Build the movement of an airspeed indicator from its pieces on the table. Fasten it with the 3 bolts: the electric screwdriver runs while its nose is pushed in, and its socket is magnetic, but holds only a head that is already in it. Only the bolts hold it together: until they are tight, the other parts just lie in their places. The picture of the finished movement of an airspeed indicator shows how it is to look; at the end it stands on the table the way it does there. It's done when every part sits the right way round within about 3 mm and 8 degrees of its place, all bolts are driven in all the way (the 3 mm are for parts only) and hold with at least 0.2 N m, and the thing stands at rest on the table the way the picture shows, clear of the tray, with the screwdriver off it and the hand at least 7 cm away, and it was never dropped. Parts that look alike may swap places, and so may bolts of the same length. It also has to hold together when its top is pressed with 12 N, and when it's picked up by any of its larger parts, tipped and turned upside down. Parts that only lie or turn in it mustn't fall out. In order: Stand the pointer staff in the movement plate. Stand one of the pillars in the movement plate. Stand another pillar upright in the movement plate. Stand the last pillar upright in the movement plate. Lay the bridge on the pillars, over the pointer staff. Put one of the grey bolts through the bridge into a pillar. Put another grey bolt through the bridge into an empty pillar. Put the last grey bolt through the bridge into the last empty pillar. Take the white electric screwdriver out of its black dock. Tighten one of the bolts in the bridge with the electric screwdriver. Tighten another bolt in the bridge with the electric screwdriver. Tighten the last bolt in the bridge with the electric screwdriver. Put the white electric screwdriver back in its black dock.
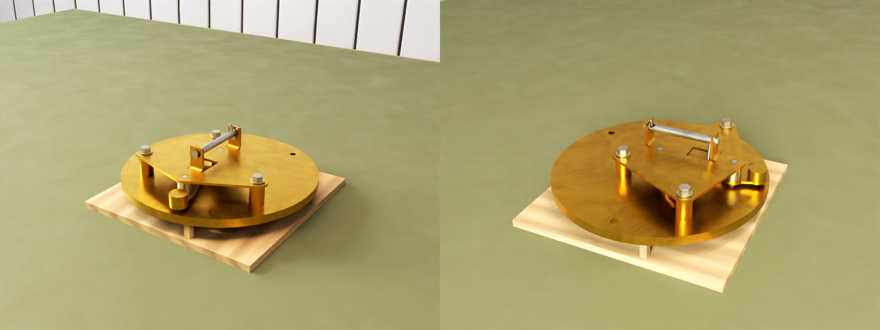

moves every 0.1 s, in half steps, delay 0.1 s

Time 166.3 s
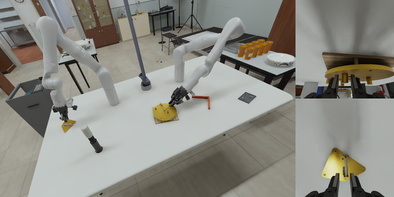C538 R322669424475597498524504403020e356523461 L520677445428567481525500403023e628568485

L505488501
L508482502
L508476502
L511474503
L510476501
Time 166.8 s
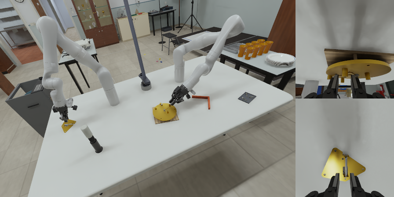C538 R322669424475597498524504403020e356523461 L521673445428567481525500403023e628565488

L506484503
L503492501
hold
hold
hold
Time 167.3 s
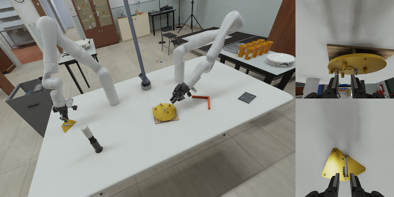C538 R322669424475597498524504403020e356523461 L523669446428567481525500403023e628561492

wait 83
L501498502500500500491
L508494502501500497500
L519490501501500495500
L543482498503500489500
L568476497503500482500
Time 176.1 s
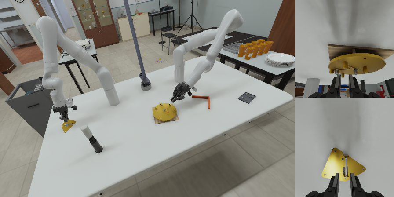C538 R322669424475597498524504403020e356523461 L525668446430569482525500403014e626558493

L589470497505500476500
L597470499507502473500
L605470497509500472500
L605472497508500470500
L610476498508500470500
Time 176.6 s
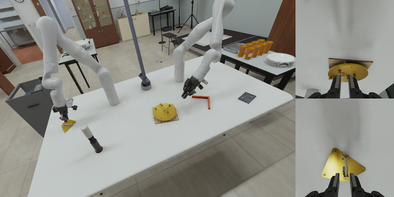C538 R322669424475597498524504403020e356523461 L547661446445582485525499403014e611536505

L614480500508500470500
L617486501510500469500
L616490499509502467500
L614492500509500467500
L613494503509500467500
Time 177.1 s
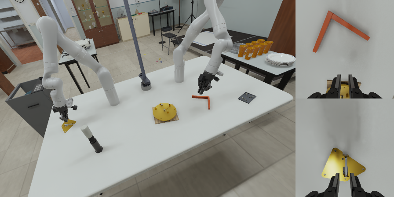C538 R322669424475597498524504403020e356523461 L576656446468594491525499403014e599527511

L610498502510500469500
L613502499509500467500
L616506499507500468500
L615508502509500467500
L614510505509500467500
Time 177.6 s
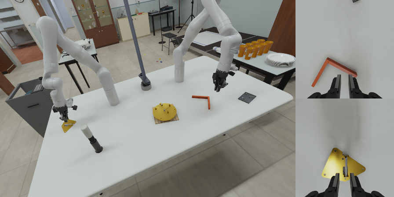C538 R322669424475597498524504403020e356523460 L605656447495600498525499403014e595526508

L607512504507502468500
L608518506507500468500
L606520503507500468500
L606524498509500467500
L605530497510500469500
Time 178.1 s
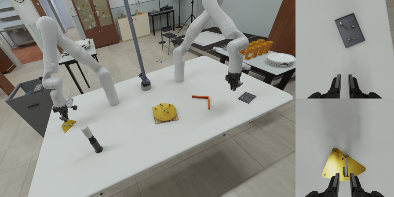C538 R322669424475597498524504403020e356523460 L634659449521598505525499403014e595529500

L603534498508500470500
L601538506506500471500
L581542504505502476500
L557542499503502482500
L533534497502502487500
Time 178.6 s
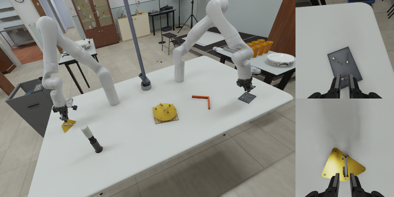C538 R322669424475597498524504403020e356523460 L659668450543589511526500403014e597538486

L517524497
L505514497
hold
hold
hold
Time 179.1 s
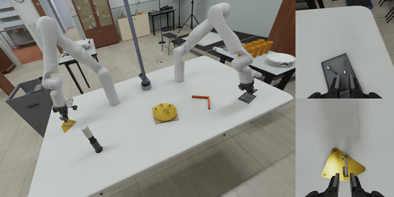C538 R322669424475597498524504403020e356523460 L664673449548587512525499403015e598542481

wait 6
R499504498
R496510498
R494520497
R491524496
R491528496502500499500
